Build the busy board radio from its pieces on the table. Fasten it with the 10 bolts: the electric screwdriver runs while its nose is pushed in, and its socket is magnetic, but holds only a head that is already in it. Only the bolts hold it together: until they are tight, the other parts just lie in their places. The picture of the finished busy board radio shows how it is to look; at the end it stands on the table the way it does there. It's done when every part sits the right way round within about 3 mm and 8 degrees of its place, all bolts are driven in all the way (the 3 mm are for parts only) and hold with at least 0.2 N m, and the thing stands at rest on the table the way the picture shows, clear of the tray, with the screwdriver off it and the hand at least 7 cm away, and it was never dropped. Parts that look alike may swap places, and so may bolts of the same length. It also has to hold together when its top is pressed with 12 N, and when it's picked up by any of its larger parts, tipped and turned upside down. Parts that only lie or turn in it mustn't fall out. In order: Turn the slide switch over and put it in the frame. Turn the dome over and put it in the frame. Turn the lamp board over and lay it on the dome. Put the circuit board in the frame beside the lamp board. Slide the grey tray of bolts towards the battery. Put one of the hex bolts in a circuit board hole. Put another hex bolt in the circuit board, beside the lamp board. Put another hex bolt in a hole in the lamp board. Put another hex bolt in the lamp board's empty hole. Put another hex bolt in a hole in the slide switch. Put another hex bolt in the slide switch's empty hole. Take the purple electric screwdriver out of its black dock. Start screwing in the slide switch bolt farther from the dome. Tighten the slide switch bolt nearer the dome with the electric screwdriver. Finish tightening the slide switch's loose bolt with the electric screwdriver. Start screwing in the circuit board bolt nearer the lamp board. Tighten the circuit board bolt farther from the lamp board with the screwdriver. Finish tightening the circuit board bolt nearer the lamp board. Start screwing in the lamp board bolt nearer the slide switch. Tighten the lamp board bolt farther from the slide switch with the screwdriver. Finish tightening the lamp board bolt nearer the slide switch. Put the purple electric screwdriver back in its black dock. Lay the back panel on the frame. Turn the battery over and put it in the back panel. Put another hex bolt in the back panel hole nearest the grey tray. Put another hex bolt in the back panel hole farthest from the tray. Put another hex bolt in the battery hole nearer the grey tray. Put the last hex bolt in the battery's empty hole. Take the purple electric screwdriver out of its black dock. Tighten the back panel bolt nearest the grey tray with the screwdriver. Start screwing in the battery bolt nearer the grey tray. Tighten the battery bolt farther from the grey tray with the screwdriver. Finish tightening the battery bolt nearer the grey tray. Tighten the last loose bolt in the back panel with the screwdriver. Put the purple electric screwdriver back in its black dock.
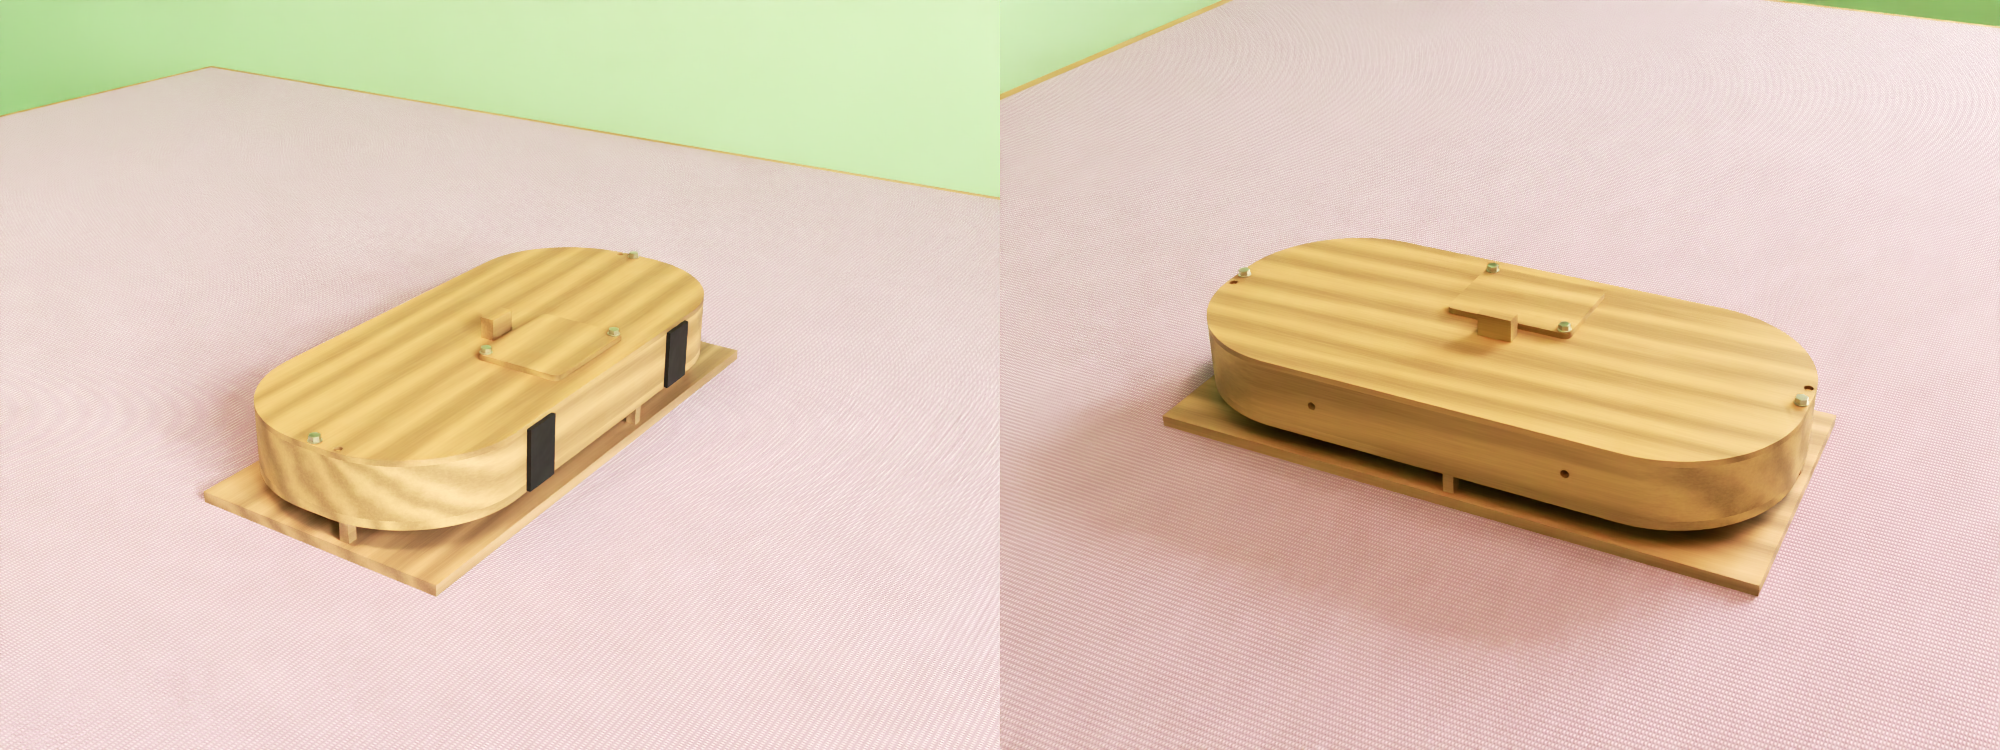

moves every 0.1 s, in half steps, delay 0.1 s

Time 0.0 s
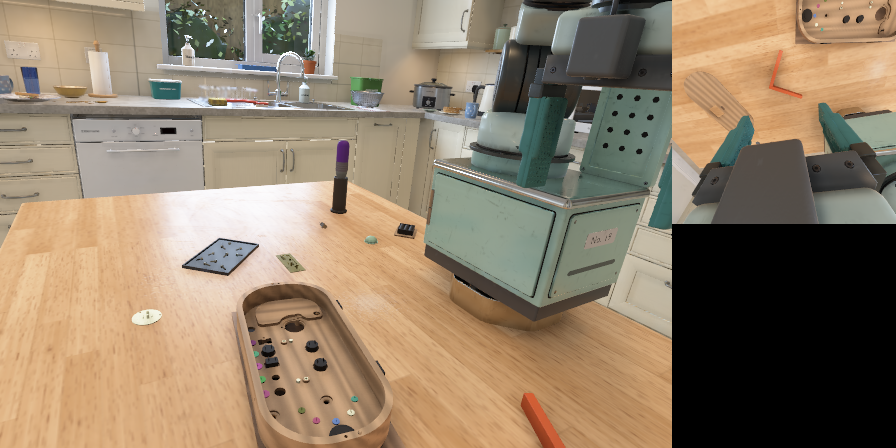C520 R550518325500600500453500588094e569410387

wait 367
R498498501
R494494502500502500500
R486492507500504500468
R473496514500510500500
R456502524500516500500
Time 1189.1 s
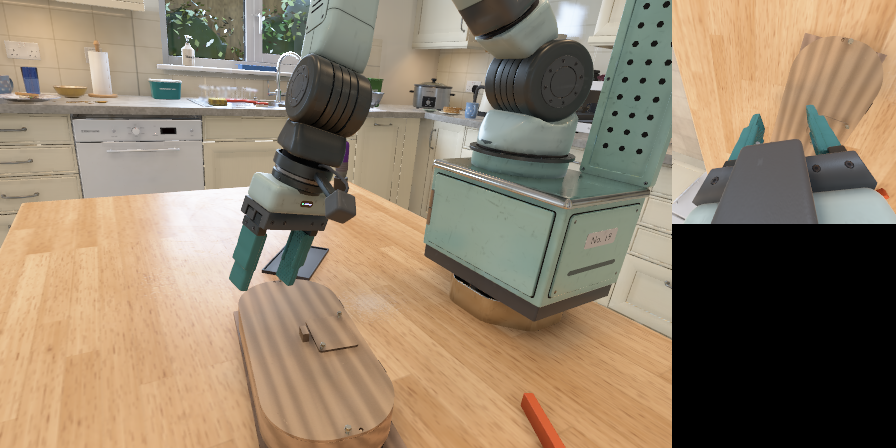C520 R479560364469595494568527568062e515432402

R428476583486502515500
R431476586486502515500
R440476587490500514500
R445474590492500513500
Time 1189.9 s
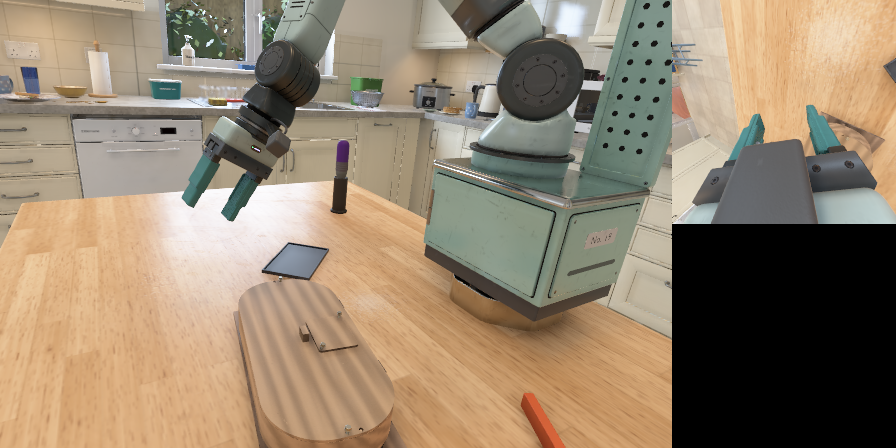C520 R454550400452585480562549562062e517431440

R483478608
R488480608
R497480610502498499500
R505480611
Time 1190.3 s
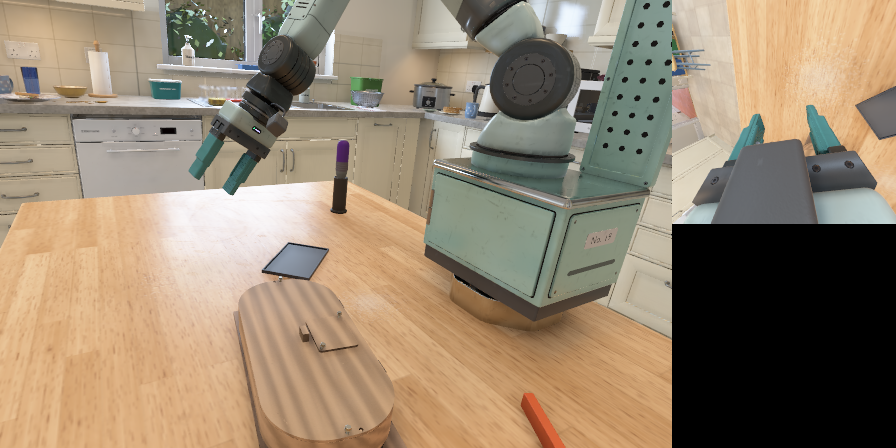C520 R450545422449584479559552562062e524431454

R511482609504498499500
R515484607505500496500
R520484610506500494500
R526486610506502492500
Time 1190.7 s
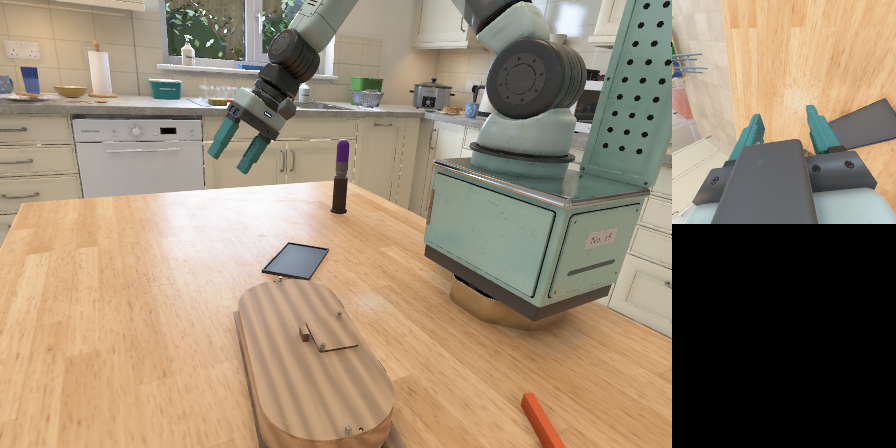C520 R452542445451585480559549564062e533429462

R531486606505502490500e522486501
R538484606507502489500
R545484603506502487500
R553484600506504487500
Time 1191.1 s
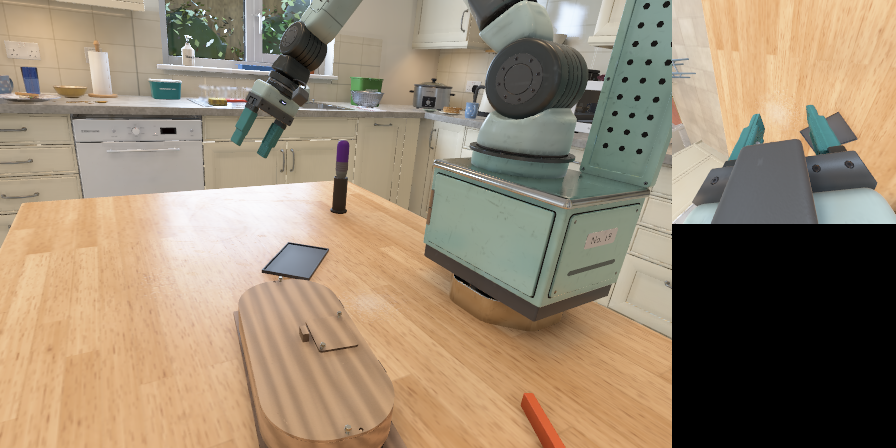C520 R459538467456588484563543565062e538426463

R556484597505504485500
R558484596507504483500
R558486590507506483500
R561486589507506483500
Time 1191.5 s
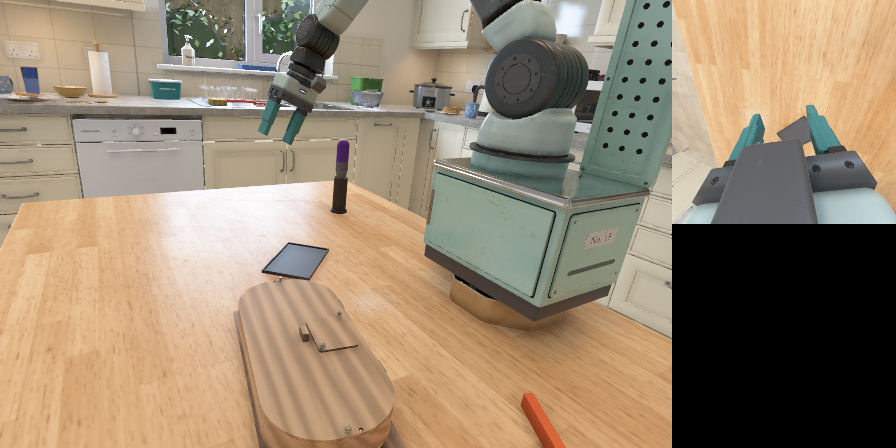C520 R470535487465593489568533565062e542424464

R568486588506508481500
R573484586505508479500
R578484581505510479500
R580484576505510479500
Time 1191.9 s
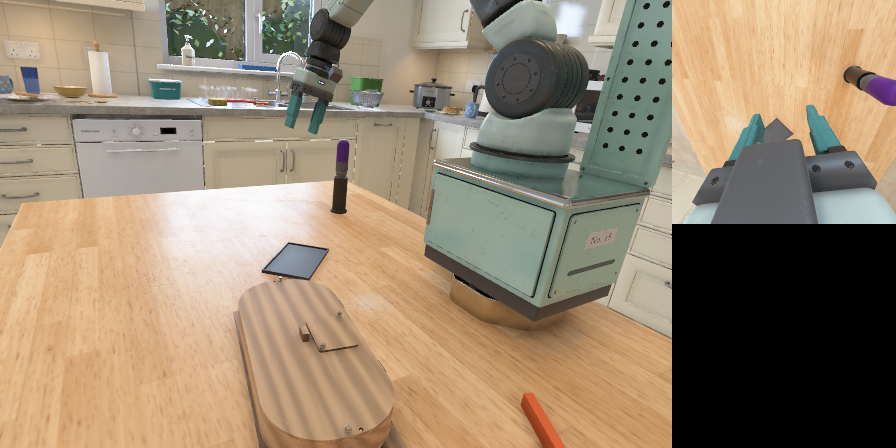C520 R484532505477597494575521562062e544424465

R584486574505510479500
R579490567503510480500
R568500554502510482500
R556510544503508484500e502512518
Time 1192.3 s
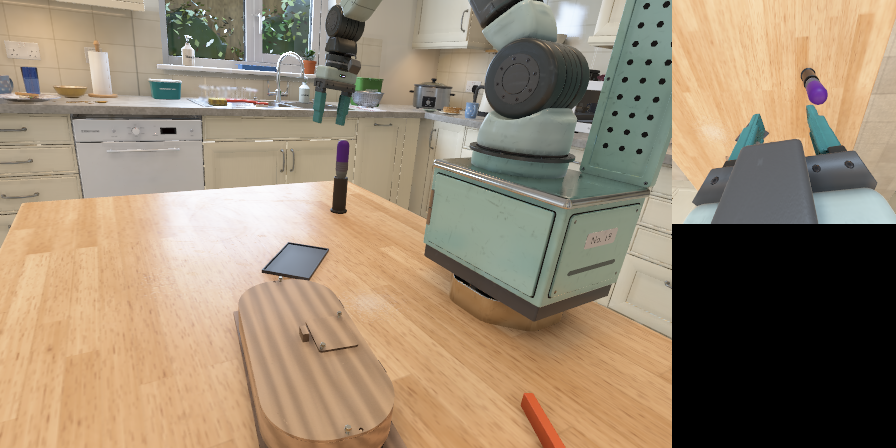C520 R500529520491600498582508557062e545424467

R535518528502504489500
R523524517
R509524507
R503516501
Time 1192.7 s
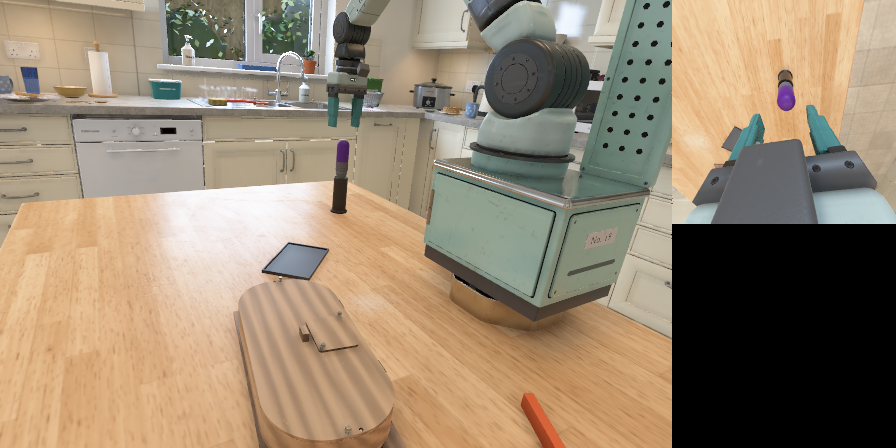C520 R509532527499600499584501554062e545427470

R499508498
hold
hold
hold
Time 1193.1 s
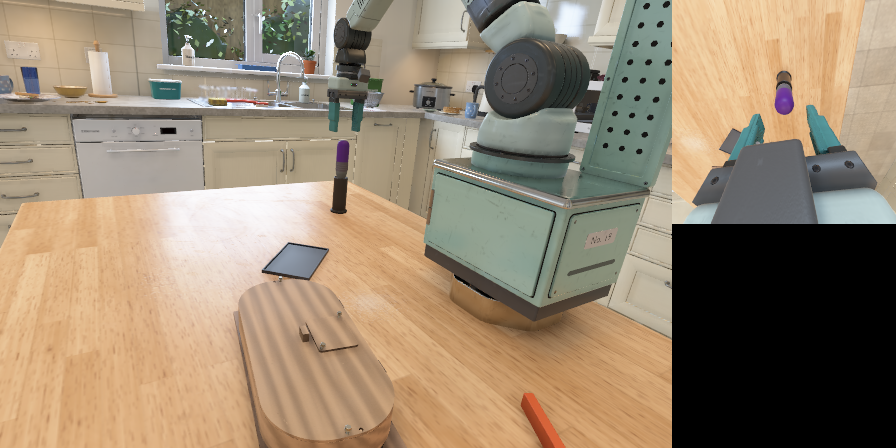C520 R509534527499600500584501554062e545428471

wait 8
R500504500
R501512502
R501528502
R502544499
R502554499
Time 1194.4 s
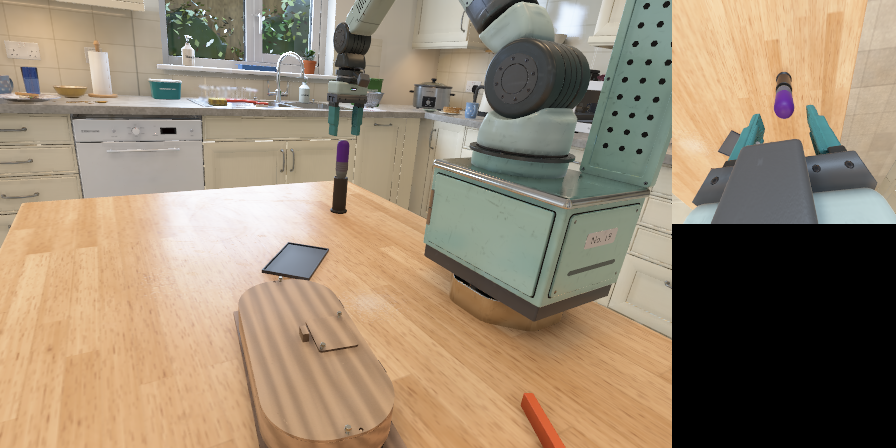C520 R509538527499600500584501554062e544429472

R502558499
R503560501
R502560499
R500550500
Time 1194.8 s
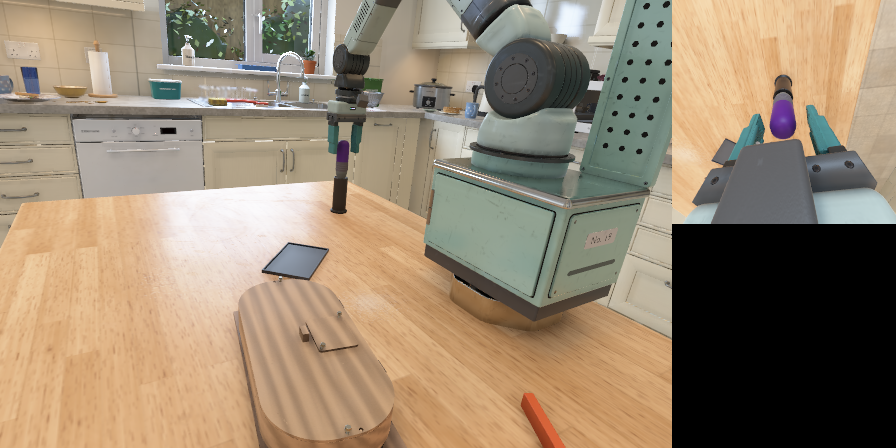C520 R510550527499600500584501554062e541434477

R498536501
R498522501
hold
hold
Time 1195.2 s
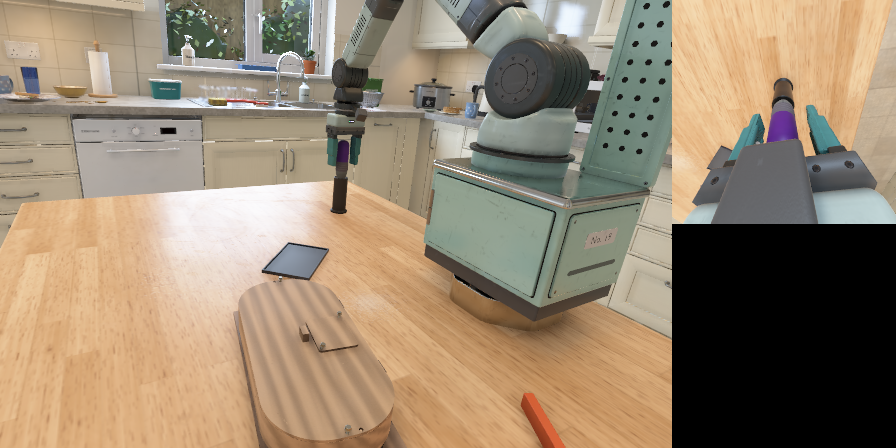C520 R510557527499600500584501554062e539439480

hold
R500500500500502500460
R500500500500502500460
R500500500500500500460
R500500500500500500460
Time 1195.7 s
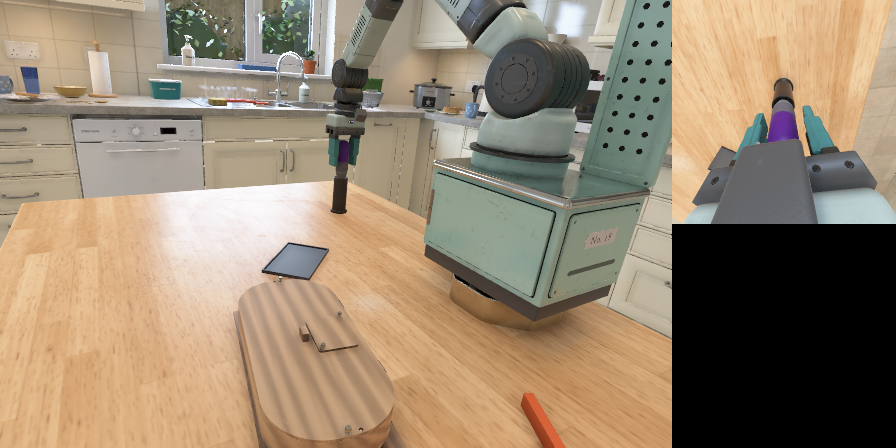C520 R510557527499600500585501553045e539439480

R502500499500500500462
R503500501
hold
hold
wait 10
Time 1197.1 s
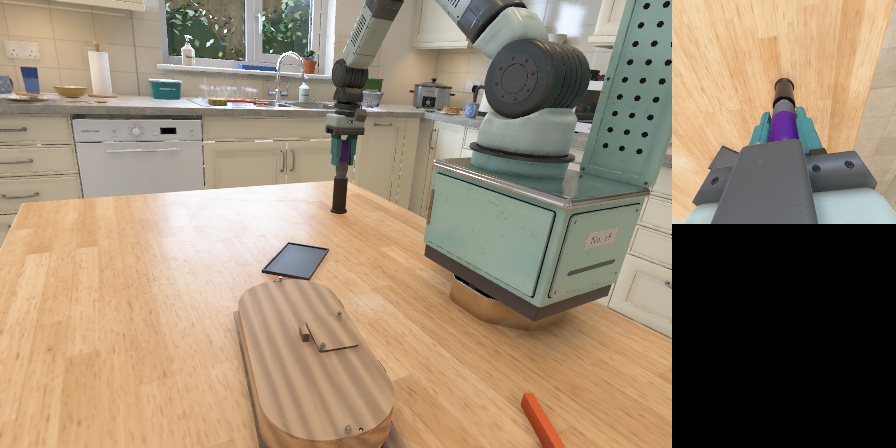C520 R509557527499600499584501554035e539439480

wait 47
R503492501
R503482501
R503464501
R500446500
R498426501
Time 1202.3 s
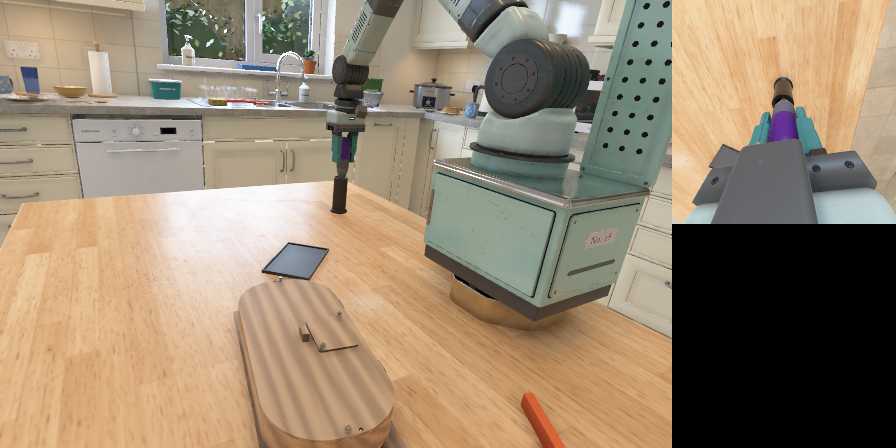C520 R510552527499600500584501553035e540435477

R498416501
R497414497499498498500
R496418489500496500500
R492434471500492500500
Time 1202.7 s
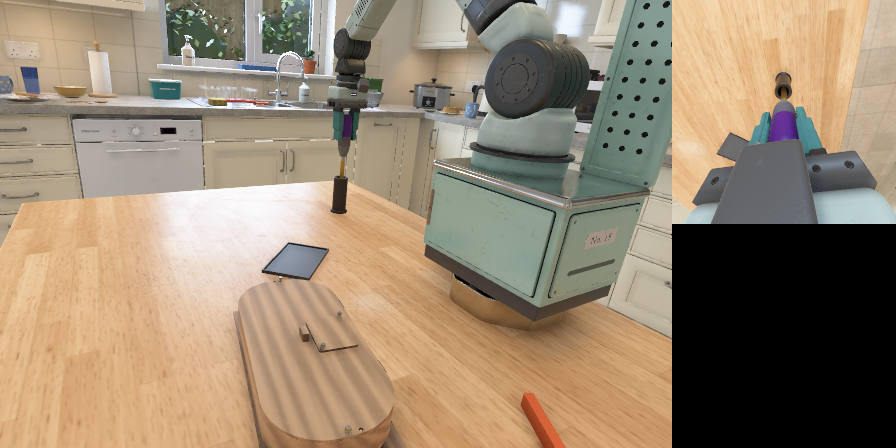C520 R509538527500600500584501554035e543429472

R490446453500488500500
R482466432499482498500
R479482416500478500500
R475496407500476500500
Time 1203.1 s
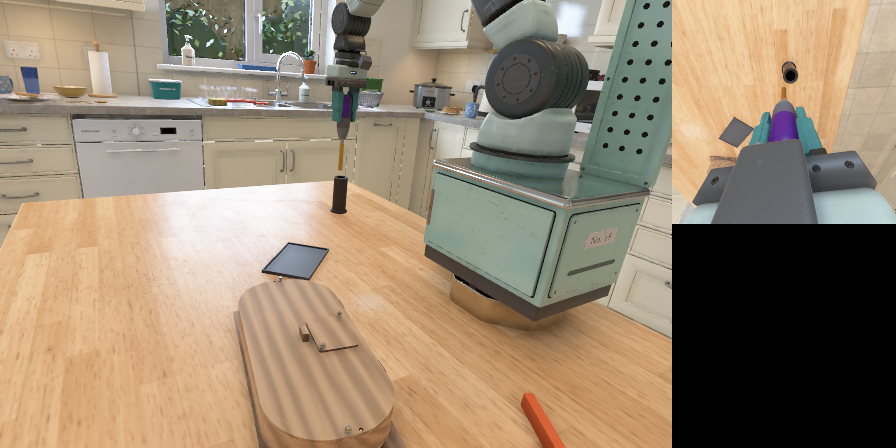C520 R507527518500600500579500561035e546422463

R477498404500474500500
R475500399500474500500
R474498397500474500500e509480459
R473498393497474499500
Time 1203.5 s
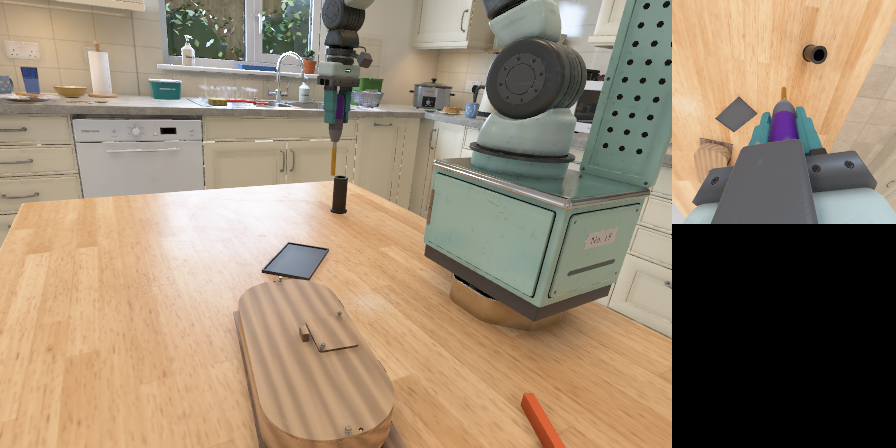C520 R502526498500600500567500574035e547416453

R472500391497472499500
R473502395500474500500
R475502399500474500500
R474502397500474500500
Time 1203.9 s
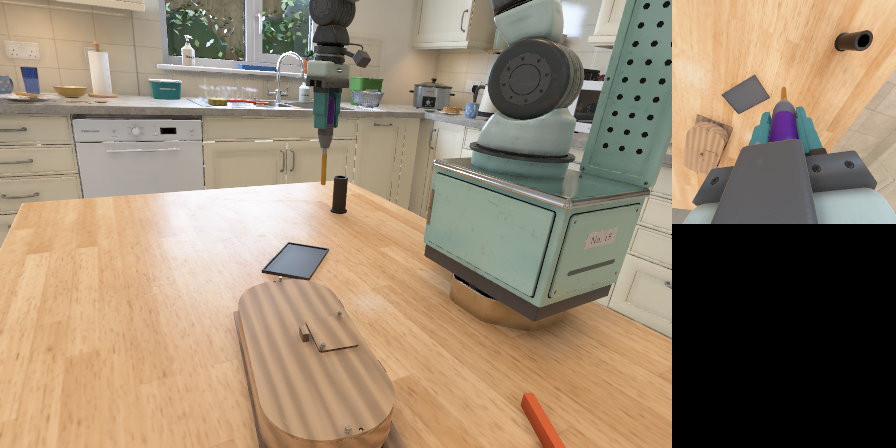C520 R496527476500600500552500586035e548413444

R474500397500474500500
R475498394500474500500
R478498395498474501500
R479500399498474501500
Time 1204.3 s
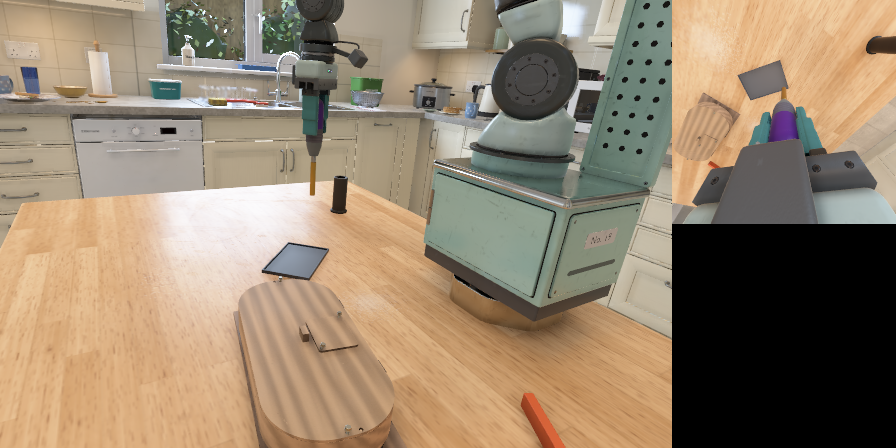C520 R491527455500600500535499594035e547411437

R480502401500474500500
R482502396500474500500
R483500393500474500500
R483498393500474500500
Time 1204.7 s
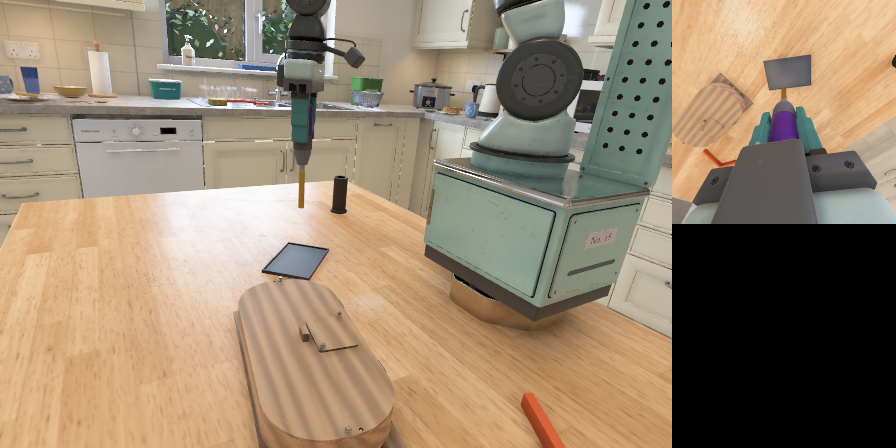C520 R487528430500600500514500599035e544411429

R484498395498474501500
R485500397498474501500
R485502397500474500500e475510477
R488502413500478500500
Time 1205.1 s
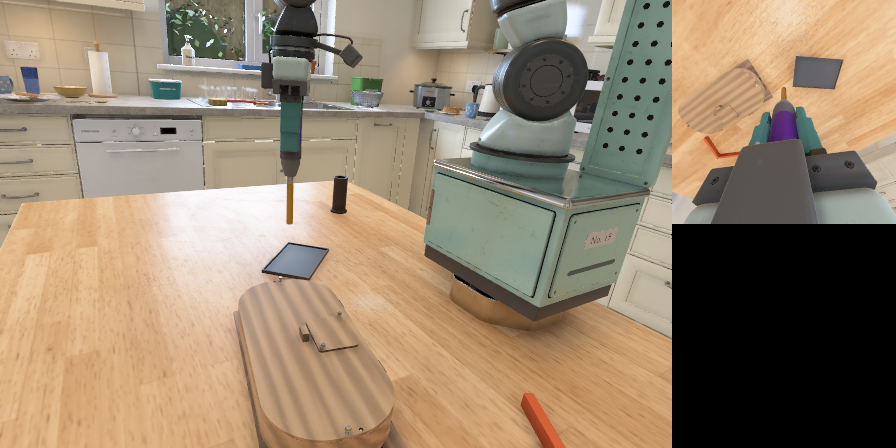C520 R484528411500600500497500600035e541412424

R489498427500482500500
R493498450498488501500
R496498465498492501500
R498498484500496500500
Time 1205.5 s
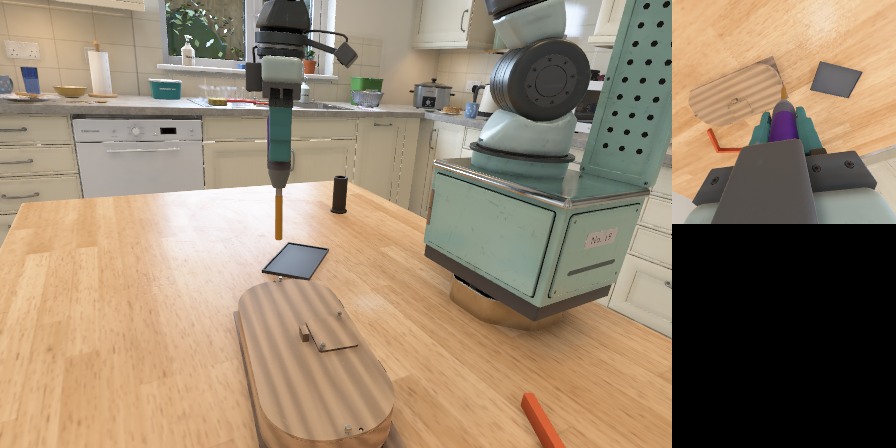C520 R481528396500600500484500599035e537414420

R500498494
hold
hold
hold
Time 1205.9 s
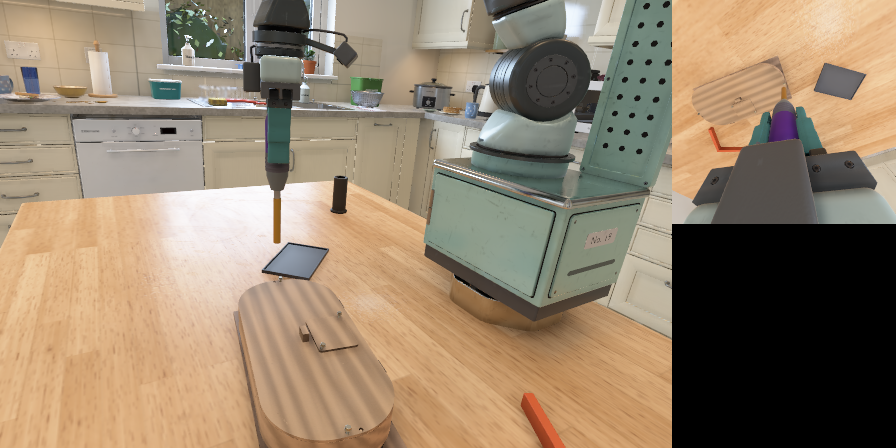C520 R481528394500600500482500598035e536414419

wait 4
R500502500
R502506499e499502485
R502512499499498498500e498502471
R500512500e500502464
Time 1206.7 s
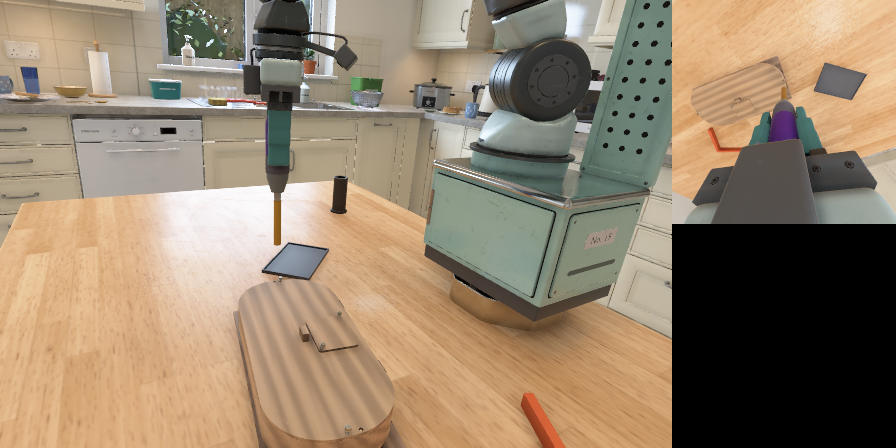C520 R482529394500600500482500598035e536415418

R498510501e501502468
R498506501501500502500
hold
hold
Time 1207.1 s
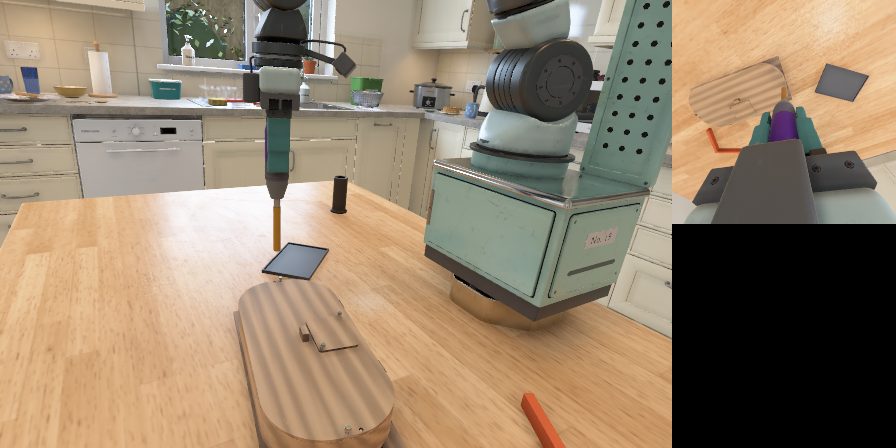C520 R481532394500600500482500598035e536415412

Re502500493
hold
hold
hold
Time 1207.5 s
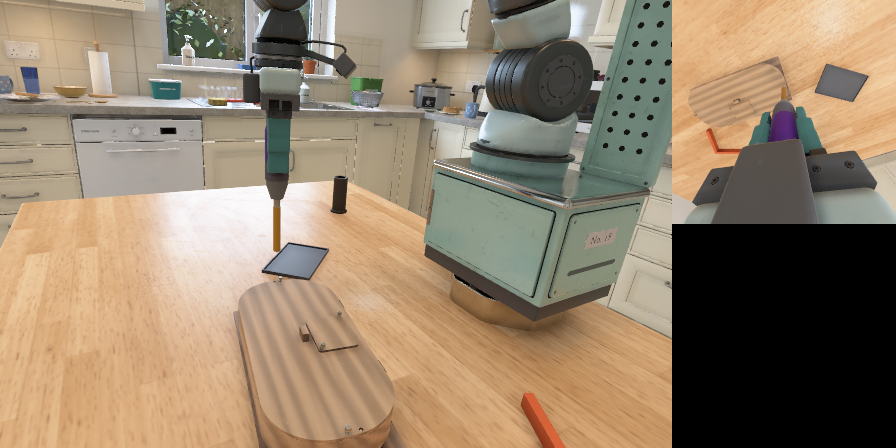C520 R481532394500600500482500598035e536415411

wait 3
R500504500e499502492
R500510500e497504480
R502514499e497506469
R500512500e499506468
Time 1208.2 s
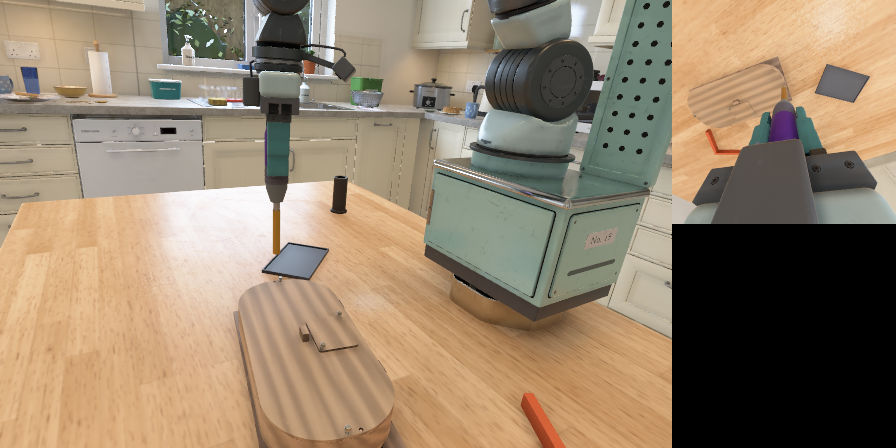C520 R481533394500600500482500598035e536415409

R498508501
Re500502487
R498500501
hold
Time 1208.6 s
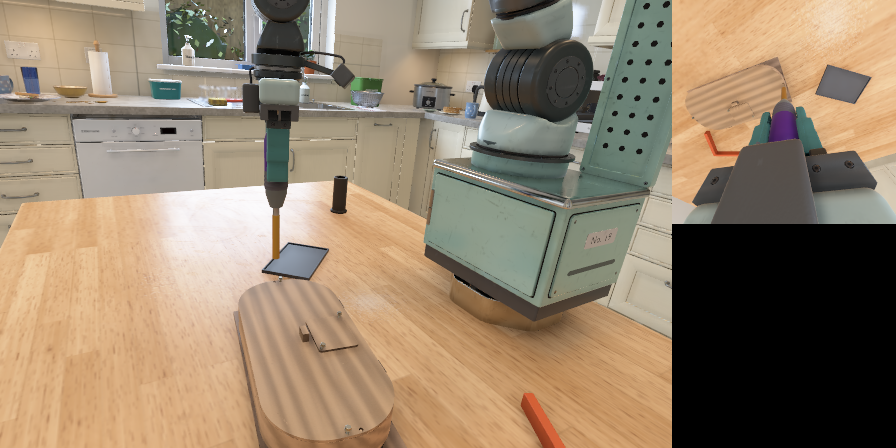C520 R481535394500600500482500598035e535416405

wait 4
R500500500
R502504499
R502510499
R502516499498500501500
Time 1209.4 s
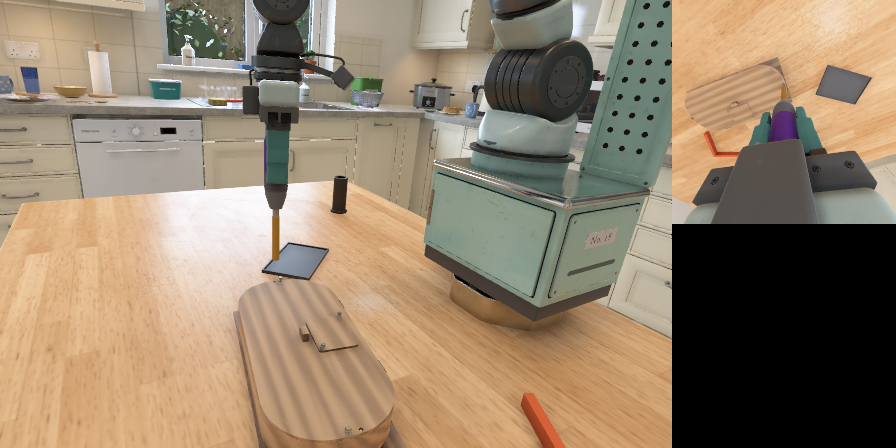C520 R481536394500600500482500598035e535416404

R499520498
R498516501
R498508501
hold
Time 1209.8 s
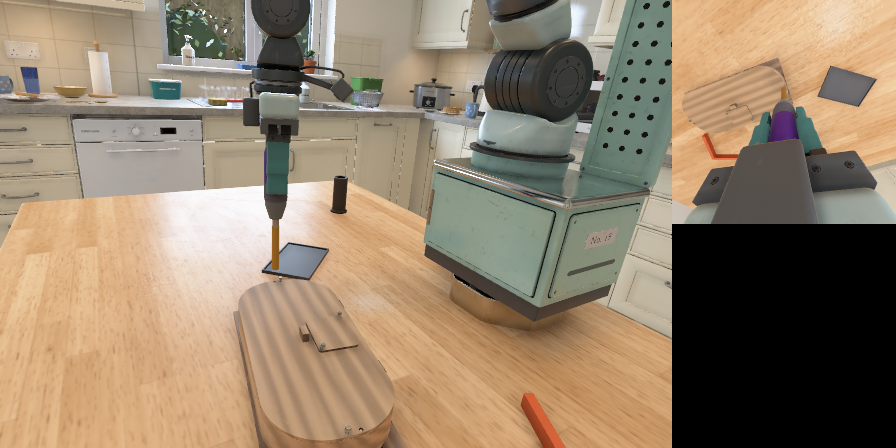C520 R481539394500600499482501598035e533418404

R500500500
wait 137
R502498499
R504502501
R507504502
R507508502
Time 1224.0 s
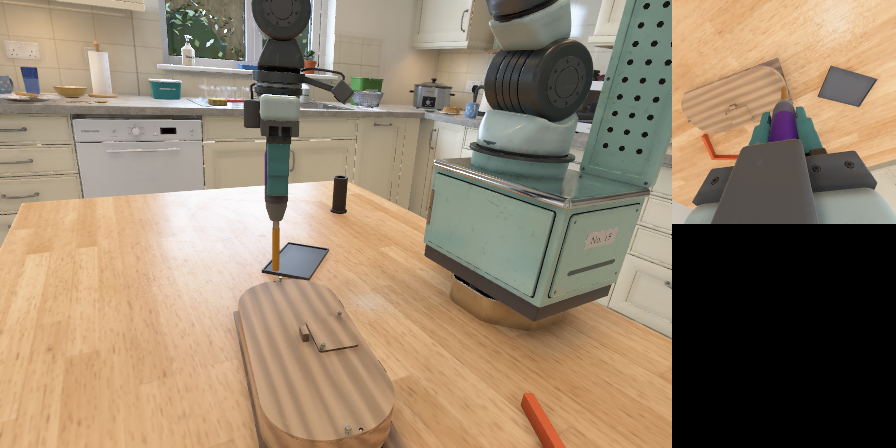C520 R481540394500600499482501598035e532418404

R507506502
R507506502
R504506501
hold
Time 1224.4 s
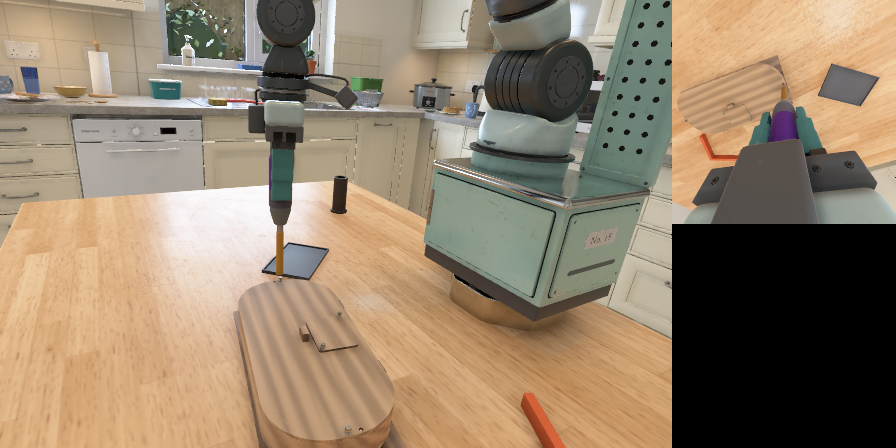C520 R483542394500600499482501598035e532418404

hold
R501498502
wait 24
R500500500
hold
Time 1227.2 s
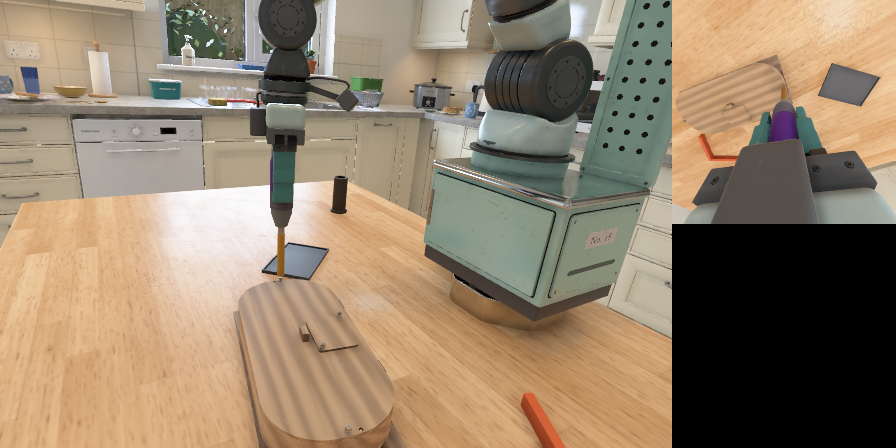C520 R483542394500600499482501598035e532419404

R500500500
R500502500
R500506500
R500508500
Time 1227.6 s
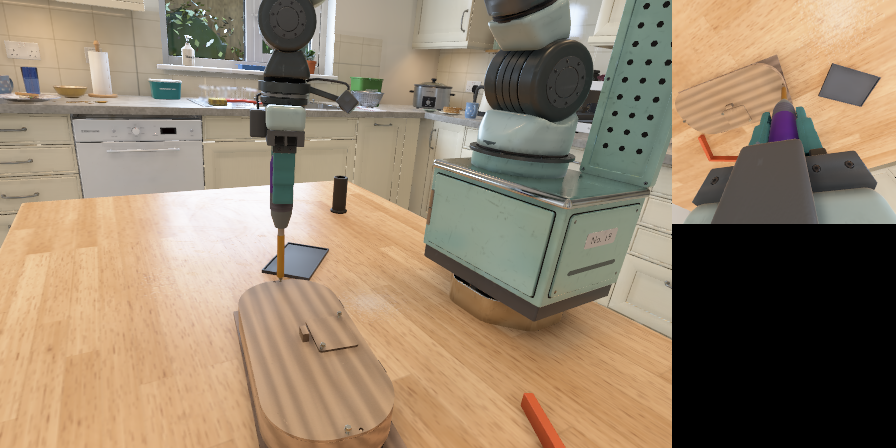C520 R483543394500600499482501598035e531419404

R500506500
R500504500
R500500500500496500500
R500500500500482500500
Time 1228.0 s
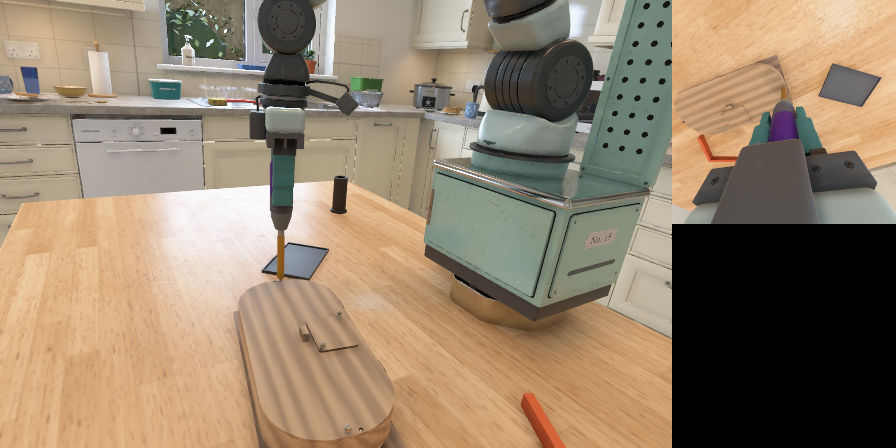C520 R483543394500600499482501598035e531419404

R500502500500468500500
R499502498500464500500
R499500498500464500500
R501500497500464500500
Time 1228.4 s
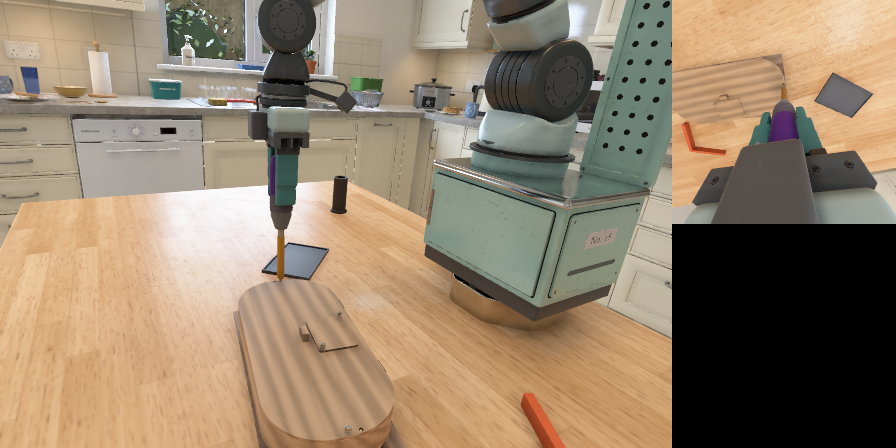C520 R483543394500600500462500592035e530419405

R502500499498464501500
R502500499498464501500
R501500502500464500500
R500500500500464500500
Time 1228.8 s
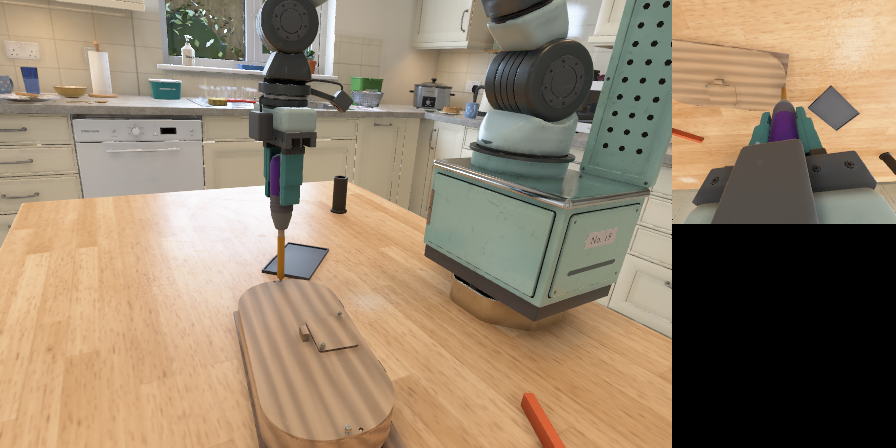C520 R483543394500600500439500579035e530419407

R498500501500464500500
R500500500500466500500
R500500500500464500500
R500500500500462500500
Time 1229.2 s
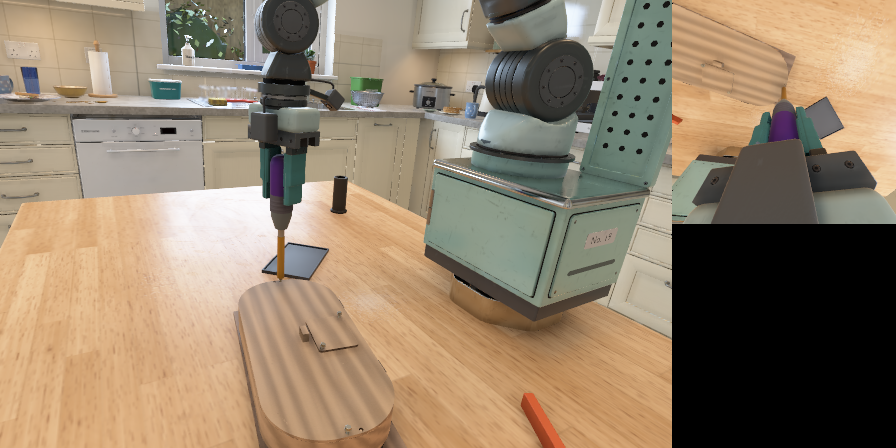C520 R483543394500600500421500561035e529419409

R500500500500462500500
R500502500500460500500
R500500500500464500500
R500500500500478500500
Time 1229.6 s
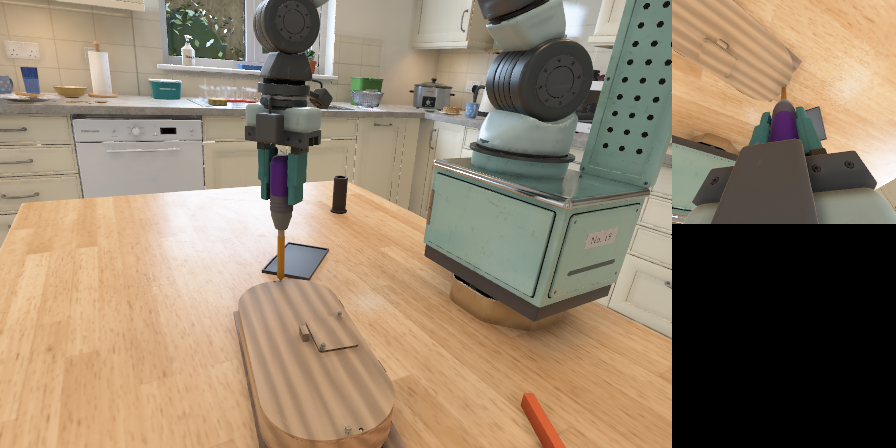C520 R483543394500600500407500537035e529419412

hold
hold
R500502500
hold
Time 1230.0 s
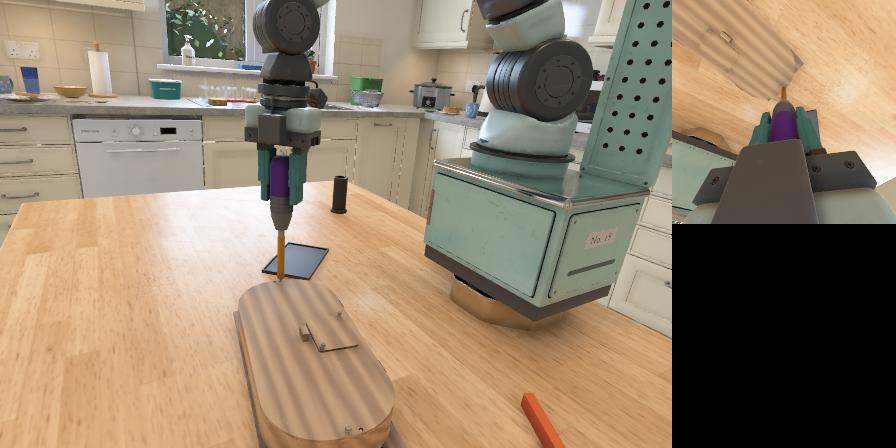C520 R483544394500600500405500531035e528419412

R500498500
hold
hold
hold
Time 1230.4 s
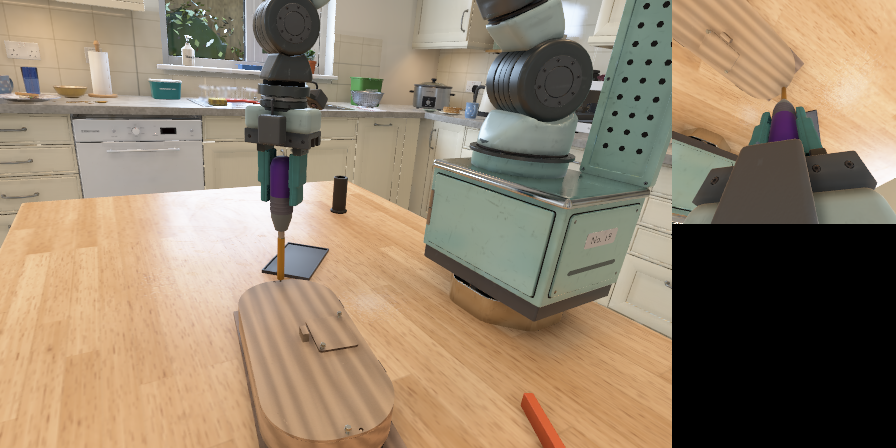C520 R483544394500600499405500531035e528419412

hold
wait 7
R500502500
R500506500
R500510500
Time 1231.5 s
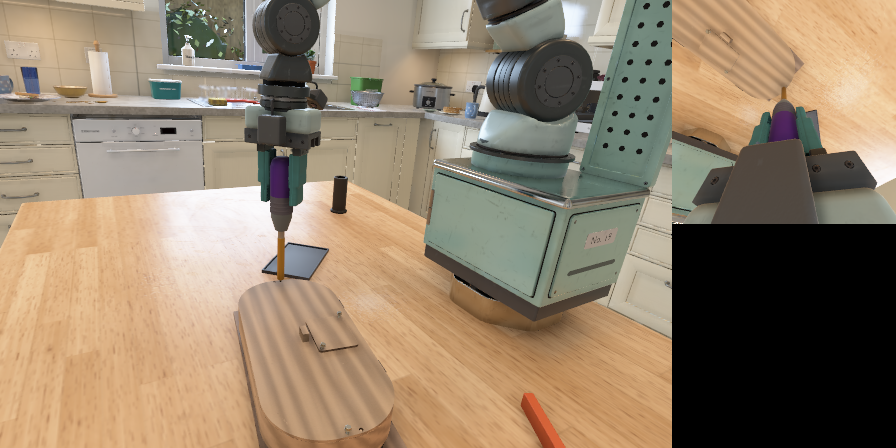C520 R483544394500600500405500531035e528420412

R500510500
hold
hold
R500508500
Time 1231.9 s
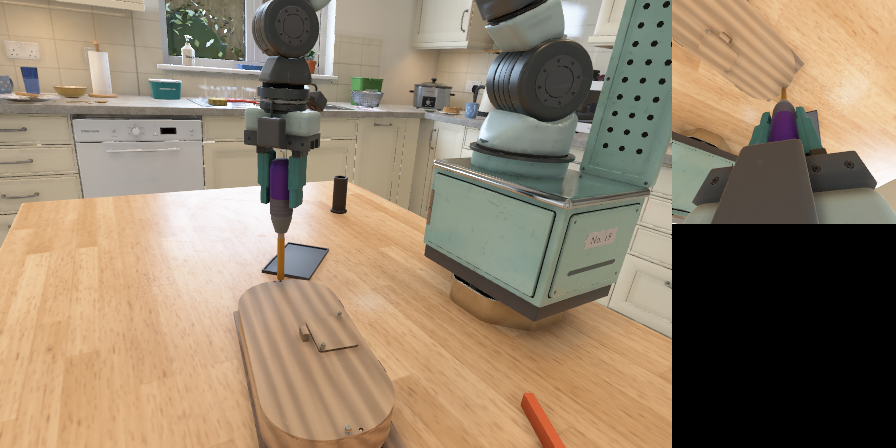C520 R483545394500600500405501531035e528420412

hold
hold
R500508500
hold
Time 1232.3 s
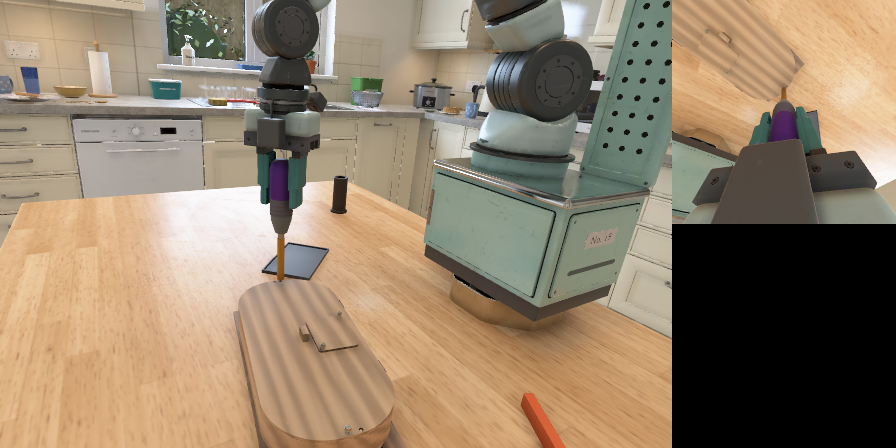C520 R483545394501600500405501531035e527420412

hold
R500508500
hold
hold
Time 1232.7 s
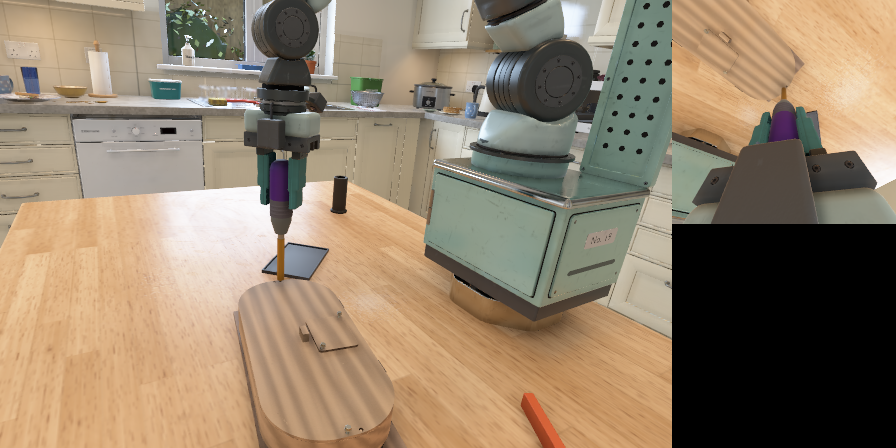C520 R483545394501600500405501531035e527420412

R501508502
hold
R500508500
R500508500
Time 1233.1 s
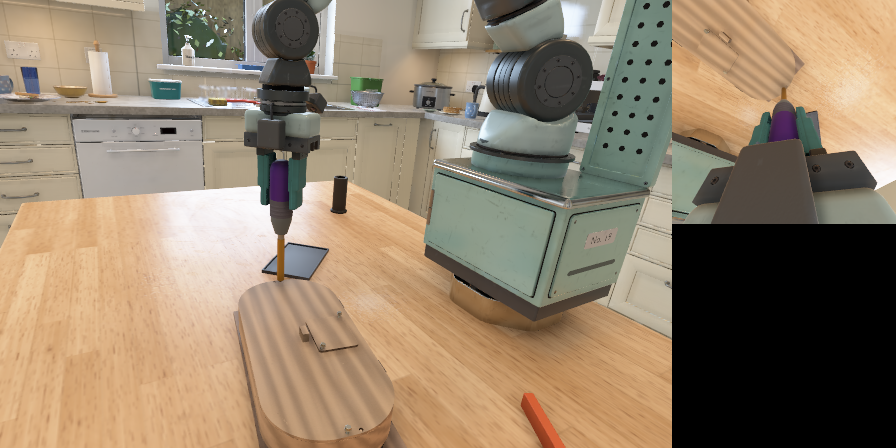C520 R483545394500600499405501531035e527420412

hold
hold
R500510500
hold
